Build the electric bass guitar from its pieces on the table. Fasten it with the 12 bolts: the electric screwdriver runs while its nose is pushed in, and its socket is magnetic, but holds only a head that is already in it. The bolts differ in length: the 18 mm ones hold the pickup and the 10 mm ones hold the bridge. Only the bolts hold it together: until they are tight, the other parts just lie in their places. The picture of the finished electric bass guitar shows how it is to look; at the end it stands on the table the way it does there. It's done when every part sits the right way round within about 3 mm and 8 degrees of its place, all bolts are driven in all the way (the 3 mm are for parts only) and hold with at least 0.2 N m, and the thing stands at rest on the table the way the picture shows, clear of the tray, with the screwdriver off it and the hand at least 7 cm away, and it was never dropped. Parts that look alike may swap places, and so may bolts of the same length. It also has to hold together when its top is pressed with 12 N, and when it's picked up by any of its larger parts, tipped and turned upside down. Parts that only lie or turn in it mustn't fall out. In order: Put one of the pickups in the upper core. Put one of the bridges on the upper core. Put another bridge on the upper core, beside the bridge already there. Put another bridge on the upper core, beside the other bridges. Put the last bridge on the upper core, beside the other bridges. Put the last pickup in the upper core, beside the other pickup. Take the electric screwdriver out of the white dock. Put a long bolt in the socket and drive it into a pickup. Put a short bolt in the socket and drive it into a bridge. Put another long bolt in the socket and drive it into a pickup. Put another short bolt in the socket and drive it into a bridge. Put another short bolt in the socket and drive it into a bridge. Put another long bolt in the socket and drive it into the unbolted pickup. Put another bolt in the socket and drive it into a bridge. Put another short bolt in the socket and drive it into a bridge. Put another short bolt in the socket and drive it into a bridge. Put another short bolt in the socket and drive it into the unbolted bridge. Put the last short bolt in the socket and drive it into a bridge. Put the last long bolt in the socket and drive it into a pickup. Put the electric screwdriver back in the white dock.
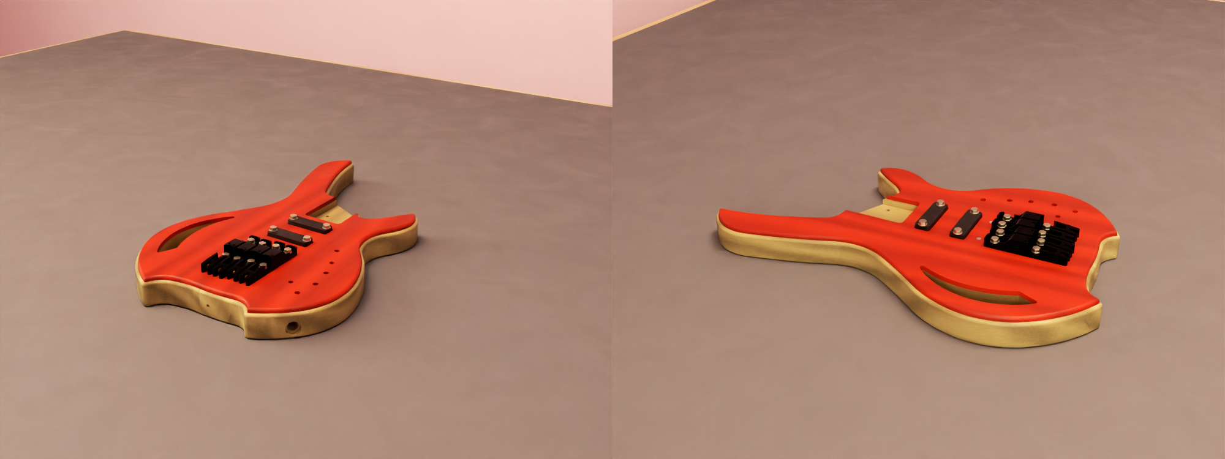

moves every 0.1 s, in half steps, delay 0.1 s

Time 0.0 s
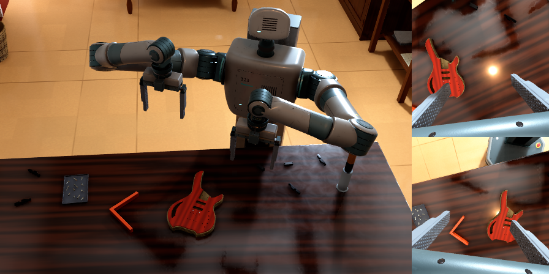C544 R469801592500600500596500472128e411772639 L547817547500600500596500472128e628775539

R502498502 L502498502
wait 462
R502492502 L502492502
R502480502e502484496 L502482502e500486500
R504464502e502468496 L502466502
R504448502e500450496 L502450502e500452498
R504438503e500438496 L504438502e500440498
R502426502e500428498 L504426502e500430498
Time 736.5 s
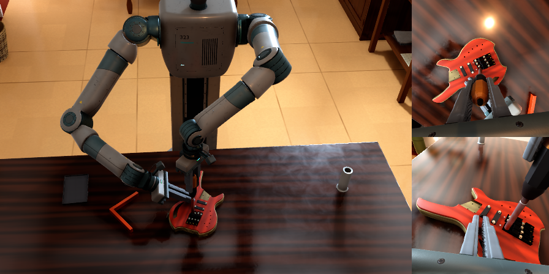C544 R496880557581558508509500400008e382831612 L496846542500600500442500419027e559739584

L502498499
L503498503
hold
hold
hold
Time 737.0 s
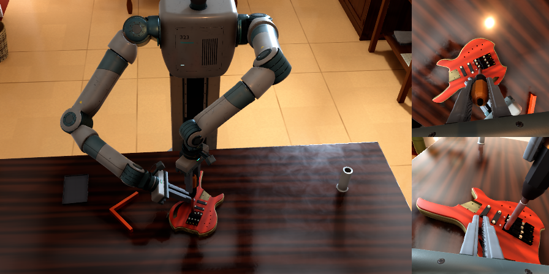C544 R496880557581558508509500400008e382831612 L496846542500600500442500419027e559739584

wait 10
L501498502
L501502502
L500504502
L500508502
L501510502
L501510502
hold
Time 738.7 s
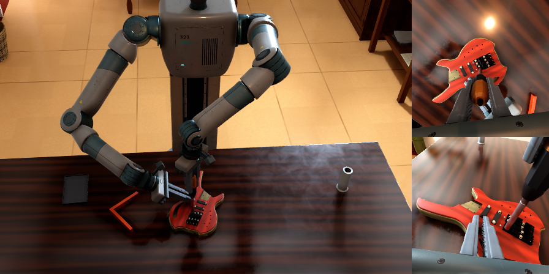C544 R496880557581558508509500400008e382831612 L495847542501600500442500419027e559740583

hold
hold
hold
L501508502
hold
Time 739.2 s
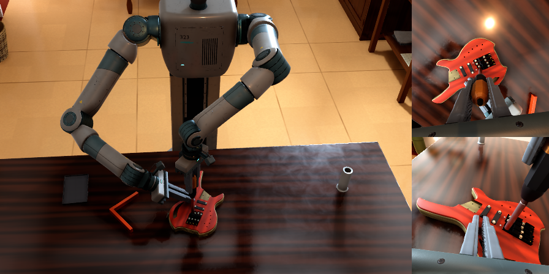C544 R496880557581558508509500400008e382831612 L496847542501600500442500419027e559740583

hold
L503506503
hold
L503506503
L501508502
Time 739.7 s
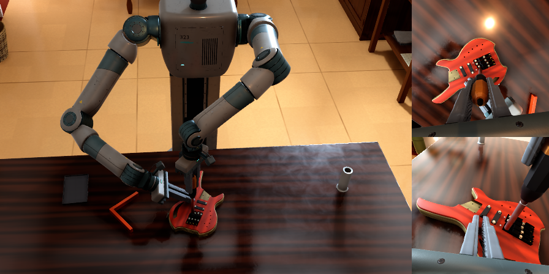C544 R496880557581558508509500400008e382831612 L496848542500600500442500419027e559740583

hold
hold
hold
hold
hold
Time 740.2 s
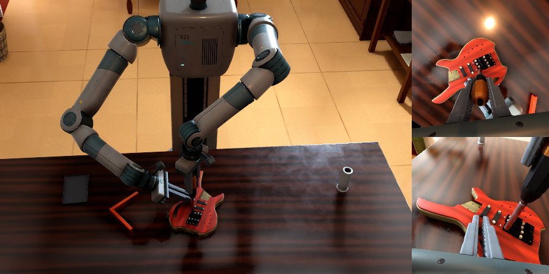C544 R496880557581558508509500400008e382831612 L496848542501600500442500419027e559740583

L503508503
hold
hold
hold
hold
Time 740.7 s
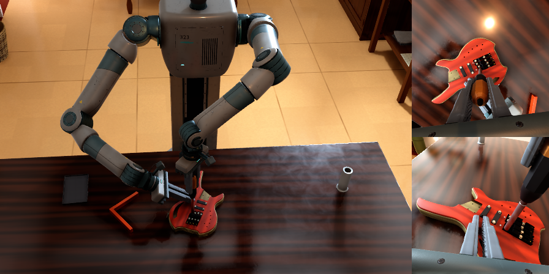C544 R496880557581558508509500400008e382831612 L496848542500600500442500419027e559740583

L501508502
hold
hold
hold
hold
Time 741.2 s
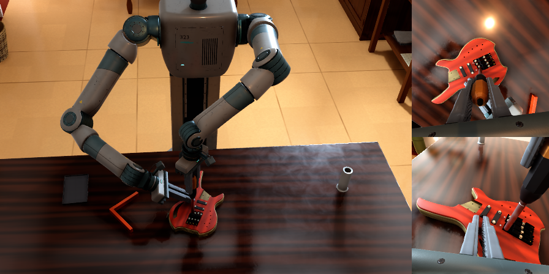C544 R496880557581558508509500400008e382831612 L496848542501600500442500419027e559741583

hold
hold
hold
hold
hold
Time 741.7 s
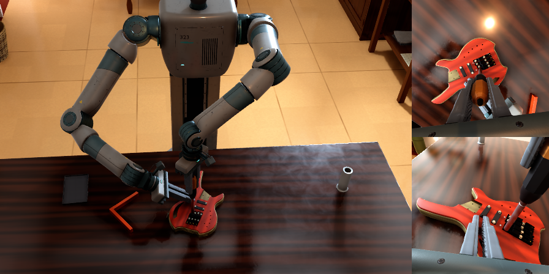C544 R496880557581558508509500400008e382831612 L496848542501600500442500419027e559741583

hold
hold
L501500502
L501494502
hold
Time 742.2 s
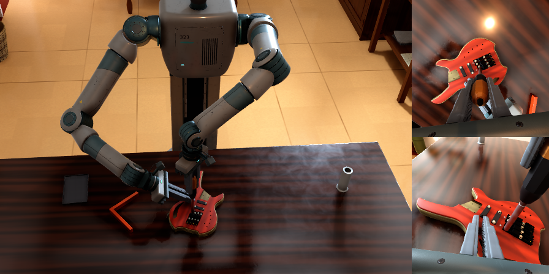C544 R496880557581558508509500400008e382831612 L496848542501600500442500419027e559740583

L501496502
hold
hold
hold
hold
hold
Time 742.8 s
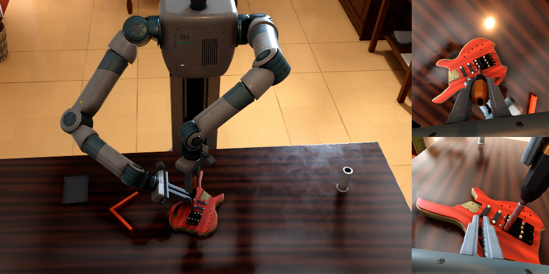C544 R496880557581558508509500400008e382831612 L496848542501600500442500419027e559740583

hold
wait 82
L501496502
L504478501
L508456502501500504500
L531440508505500514500
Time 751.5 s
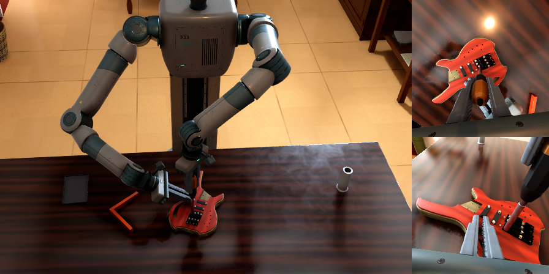C544 R496880557581558508509500400008e382831612 L496847542500600500442500419027e560739584

R499500504498500501500 L558442514506500524500
R495490503495498505500e498484493 L588456520508500533500e654498520
R492480500492494508500 L604470522509500537500
R487472495484488515500 L608480523511500538500
R483474494477482519500 L603488524512500536500
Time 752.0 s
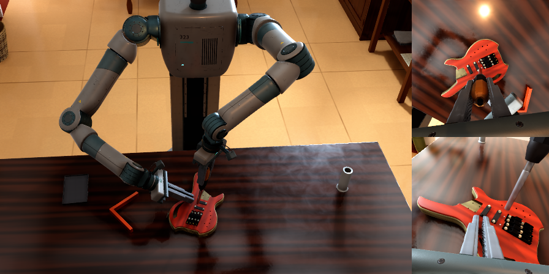C544 R495879557579561507511497401008e381828610 L510837545481598504442493419027e590738589

R477480492471478524500 L588488520509500531500
R474484489471474526500 L570492517506500524500
R470490488470472528500 L542492513504500516500
R469490484472470528500 L521496507
R469494484472470528500
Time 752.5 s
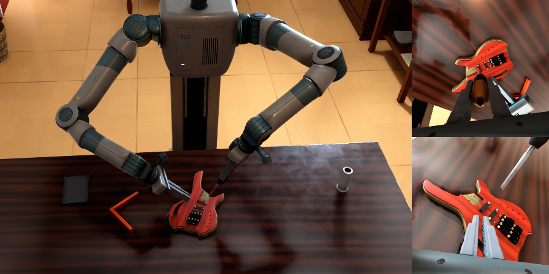C544 R490875554566575506530481406008e380820604 L525836548463592510444486418027e610745596

R467494482475470527500
R469496484477468527500 L500496502
R469496484479468528500
R469498484479466528500
R467498482481466528500
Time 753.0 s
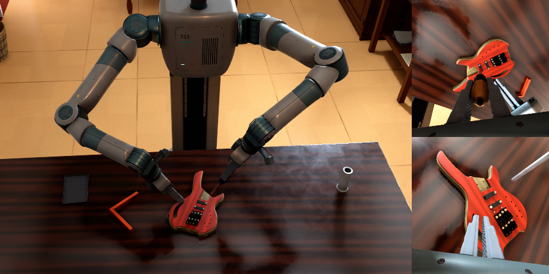C544 R483875550549587505554474420008e383813598 L526836548463592510444487418027e610745596

R467500482481464528500
R467500482483464529500
R467502484485464529500
R466502481486464530500
R465504483486464530500
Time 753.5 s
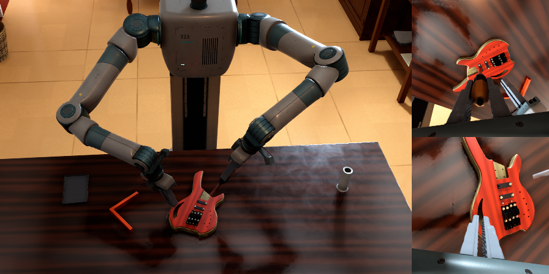C544 R476876546530595503577478441008e387807592 L526836548463592510444487418027e610745596

R467504484489464528500
R468510486491462529500
R472514487493462529500
R478524490493466527500
R485532494496470524500
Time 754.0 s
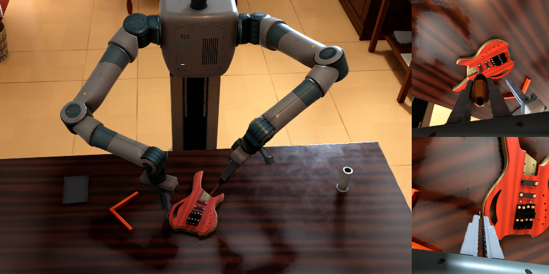C544 R470878542509600501593492465008e393803587 L526836548463592510444487418027e610745596

R492538500498480516500
R496538501
R497532503
R500522502
R504510501
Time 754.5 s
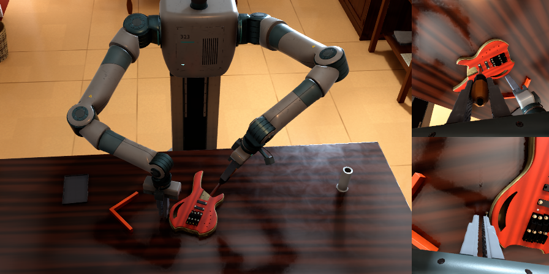C544 R468885542500600501597500476008e397805586 L526836548463592510444486418027e610745596

R508502500
R510500500
R511498499
R511498499
R513498497
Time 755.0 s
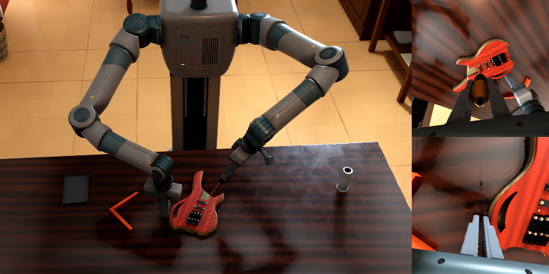C544 R469886541499600501597501476007e399805586 L526836548463592510444486418027e610745596

R515498499
R516498500
R516498500
R516498500
R514498501
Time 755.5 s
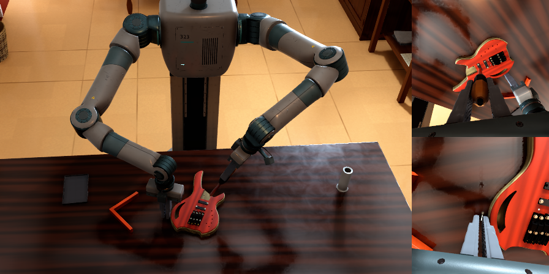C544 R471886541499600501597501476007e401805585 L525836548463592510444487418027e610745596

hold
R505498503
R499496504
R497496505
R495496505
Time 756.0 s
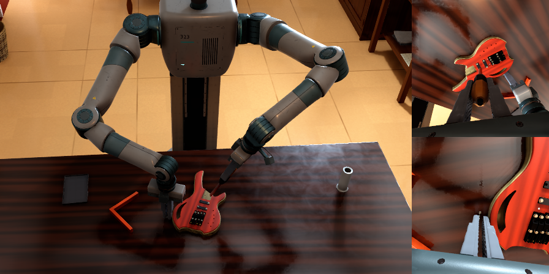C544 R472886540499600500597501476008e401805585 L526836548463592510444487418027e610745596

hold
hold
hold
hold
hold
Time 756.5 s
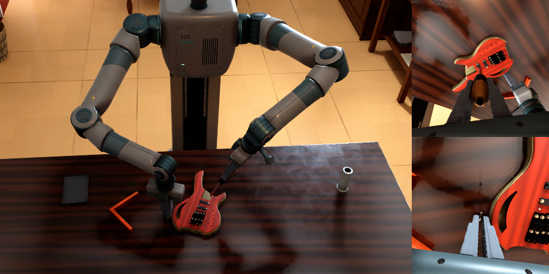C544 R471886541500600501597500476008e400805585 L526836548463592510444487418027e610745596

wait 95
R500502502
R499506504498502500500
R499512504
R500512502
R500510502500502500500
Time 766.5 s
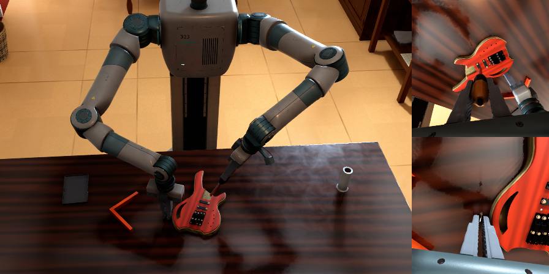C544 R471888541500600500597500475008e400806586 L526836548463592510444487418027e610745596

R501508502
R501504502
hold
hold
hold
R501502502500500500492
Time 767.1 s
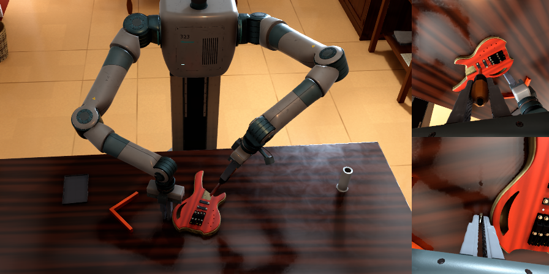C544 R471889541500600500597500474008e400807585 L526836548463592510444486418027e610745596

hold
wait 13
L498496501
R501492502503504497500 L487494501499500504500
R503482505506510491500 L475492500500500506500
R500474506510520486500 L465490500502500509500
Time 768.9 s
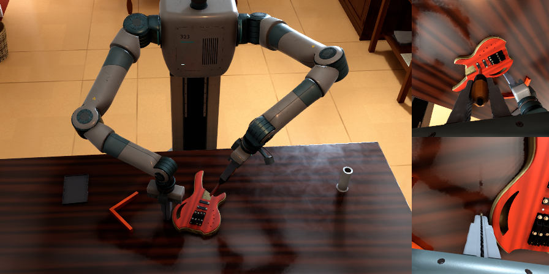C544 R472889541501600501596500473002e400807586 L525835548462592510445486418027e610745595

R500470508515528481500 L459490500502500509500
R498470510517534480500 L451488498502500509500
R497470512522536479500 L441486498503500511500
R495470511524536479500 L433486496503500513500
R495472513526536480500 L431488497503498513500
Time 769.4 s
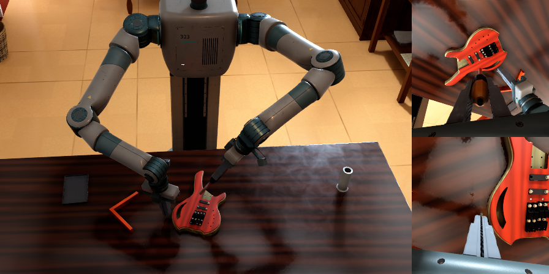C544 R471883543515598511588492453002e394807588 L515834547456589512445484418027e605748592

R494474515525536482500 L429488497503500513500
R492474516527536482500 L428486499502500515500
R492474516527534482500 L429484497502500515500
R492474516529534483500 L430484499502500515500
R490474516531532485500 L438490499503498513500
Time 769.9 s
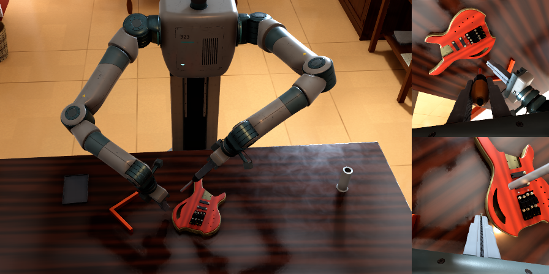C544 R470878545532592523571493430002e389808592 L500831546448584514447480417027e598752588

R490474516532532485500 L446494501503500511500
R486474515532530487500 L454498503502500509500
R486476515534530488500 L458500504502500509500
R486476515536530488500 L468502504
R486476515536530488500 L483504504
